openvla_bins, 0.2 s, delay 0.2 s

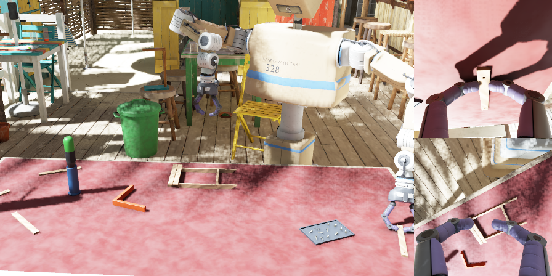R 1 -92 1851, -1 93 37, 83 21 -51, 27, tips 0 -23 130, 0 21 130. L 633 309 1456, -12 99 -4, 96 11 -26, 13, tips 0 16 130, 0 -13 130. Base. Camera 828, 0 -93 -37

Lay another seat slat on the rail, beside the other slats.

128 128 128 128 128 128 55 128 128 128 128 128 128 116 119 149 128 128 128 0 128 127 128 128 130 127 128 128 128
